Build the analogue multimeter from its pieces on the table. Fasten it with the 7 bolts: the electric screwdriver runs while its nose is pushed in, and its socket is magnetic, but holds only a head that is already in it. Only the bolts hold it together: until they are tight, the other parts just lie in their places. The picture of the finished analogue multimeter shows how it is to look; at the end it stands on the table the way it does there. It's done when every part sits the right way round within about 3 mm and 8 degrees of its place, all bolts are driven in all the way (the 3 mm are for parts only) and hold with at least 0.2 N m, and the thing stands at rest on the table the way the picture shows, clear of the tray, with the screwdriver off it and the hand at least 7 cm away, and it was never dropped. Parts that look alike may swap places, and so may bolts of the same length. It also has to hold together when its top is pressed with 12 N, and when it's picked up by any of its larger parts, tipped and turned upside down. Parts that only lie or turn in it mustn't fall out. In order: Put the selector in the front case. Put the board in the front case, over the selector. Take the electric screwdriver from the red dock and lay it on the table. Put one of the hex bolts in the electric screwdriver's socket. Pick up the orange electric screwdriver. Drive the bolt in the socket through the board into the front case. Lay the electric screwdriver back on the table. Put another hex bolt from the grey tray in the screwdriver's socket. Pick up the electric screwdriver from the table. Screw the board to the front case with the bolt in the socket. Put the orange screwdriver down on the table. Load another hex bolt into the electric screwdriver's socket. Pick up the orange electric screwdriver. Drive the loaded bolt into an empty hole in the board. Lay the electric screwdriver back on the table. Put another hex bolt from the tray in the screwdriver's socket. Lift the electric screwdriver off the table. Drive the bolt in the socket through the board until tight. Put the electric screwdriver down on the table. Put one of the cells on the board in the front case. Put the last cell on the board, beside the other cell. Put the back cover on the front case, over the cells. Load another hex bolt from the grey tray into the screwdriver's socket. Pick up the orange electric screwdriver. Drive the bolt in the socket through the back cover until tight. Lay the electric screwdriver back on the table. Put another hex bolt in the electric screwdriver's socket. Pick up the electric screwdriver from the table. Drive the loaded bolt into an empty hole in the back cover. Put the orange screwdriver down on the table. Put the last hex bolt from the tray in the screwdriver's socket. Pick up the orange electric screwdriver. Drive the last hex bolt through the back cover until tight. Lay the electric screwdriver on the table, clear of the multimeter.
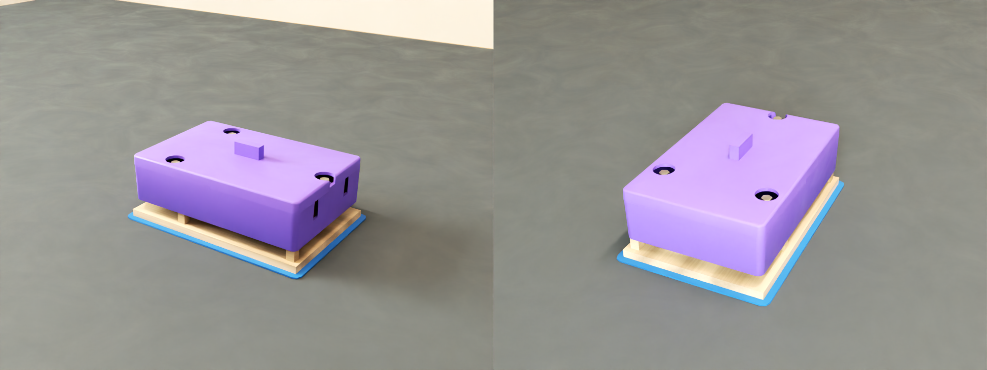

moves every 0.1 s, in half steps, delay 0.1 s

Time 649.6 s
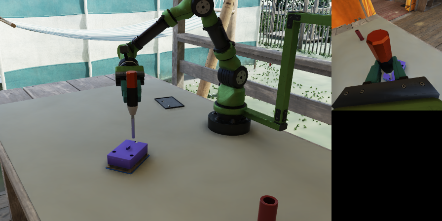C520 R471583512514549414401500483033e527512552

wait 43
R502496502
R515484511504500499500
R532472524512500498500
R547468541524498497500
R556472554536498497500
R552482554547500498500
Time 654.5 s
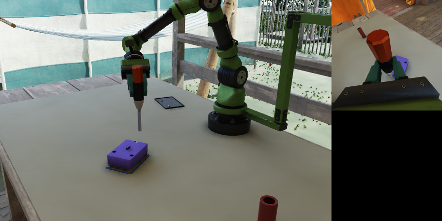C520 R477578517515557419401503483033e536507556

R543494550555502501500
R523508542562506501500
R501520533562508503500
R480532521562512505500
R464542514563516507500
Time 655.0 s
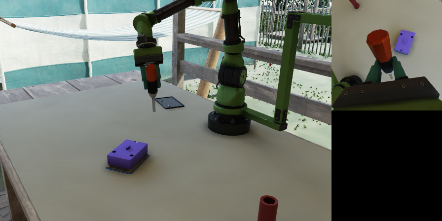C520 R486579529514589457401510490033e551502565

R449552511561520508500e465524411
R438558507557522506500
R433560500550522506500
R430562496546522503500
R430566496539524500500
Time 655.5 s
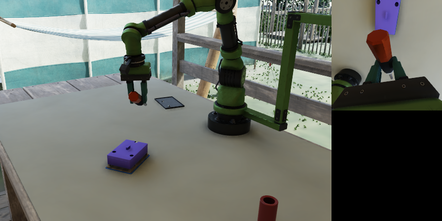C520 R473593531506599509401505513033e541510542

R432570496533524499500
R436570495526522499500
R438568495524520497500
R440568494520520496500
R441566494517520494500
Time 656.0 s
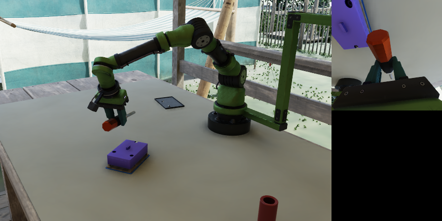C520 R455612530513592537406500534033e521535522

R454560497511516494500
R467552499507512494500
R480536500504508497500
R489524498500504498500
R495516497
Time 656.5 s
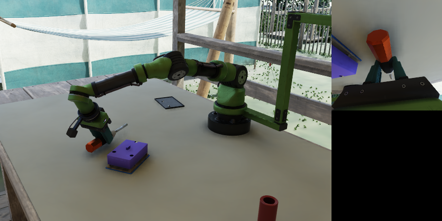C520 R444627529523587544411500546033e504559524

R498516498500500500514
R500510500500500500513
R500502500
hold
hold
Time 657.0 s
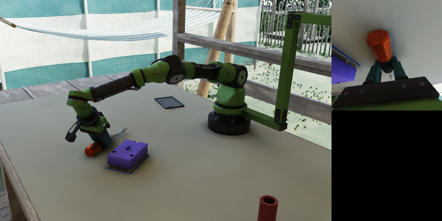C520 R444630528523587543412500547038e503562524

hold
hold
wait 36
R500488500
R500470502
R500460502
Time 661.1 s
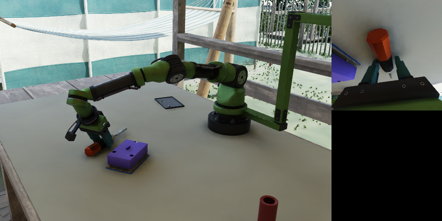C520 R444628528523587543412500547046e503561524

R500458500500500500464
R493448504498496502500
R482436512497494505500
R476424523497490507500
R474416534498488509500
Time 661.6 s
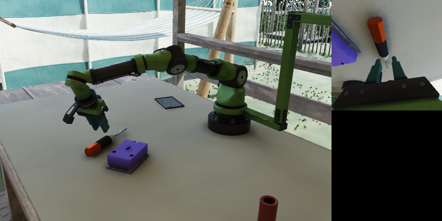C520 R441614530520588542410499544023e504554526

R482412541498486509500
R489408543498486509500
R491408543500484508500
R491410545502484508500
R495412552502484508500
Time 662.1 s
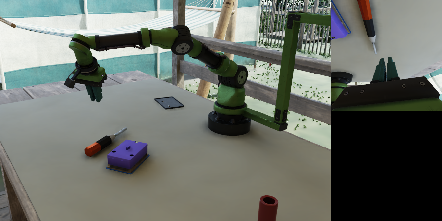C520 R437590541506590543405492531010e509539531

R498412560502486508500
R503414563503486505500
R507416564503484505500
R512420567503484505500
R517424570505486503500
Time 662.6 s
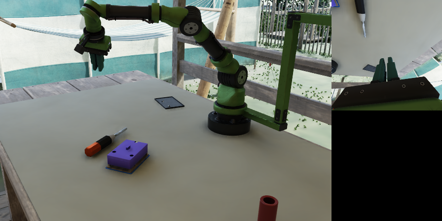C520 R438566558494590544403485517010e517525538

R524432575505486503500
R531440577504484501500
R533446579504484501500
R531450581504484501500
R533454581504484499500
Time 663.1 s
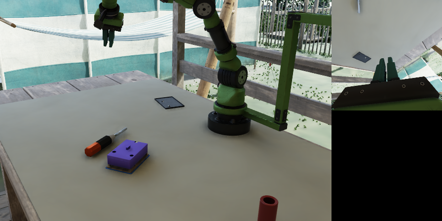C520 R445550578486588546402483502010e529512548

R536456584504484499500
R543460587504484497500
R550464590505484497500
R547472588505484497500
R544480585503482495500
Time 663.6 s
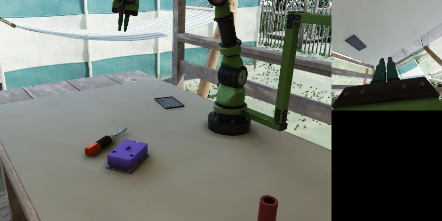C520 R456539602480586547402484486010e542504561

R545488587503482493500
R550494590503482493500
R552504591503480493500
R551514587503478493500
R551522585503478493500
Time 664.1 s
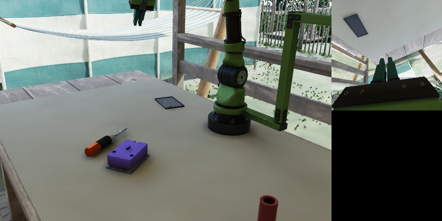C520 R469538625476586544406490468010e554501574

R551526587502476491500
R551534585502476491500
R548544582502474491500e516502519
R548554574500472490500
R546560564500472490500e511504522
